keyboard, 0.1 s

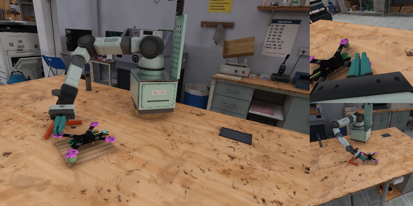R -357 389 624, 18 39 -90, -98 0 -20, 6. Camera 1220, 3 37 93, 100 -7 0

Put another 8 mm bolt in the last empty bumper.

> w1 k2 x6
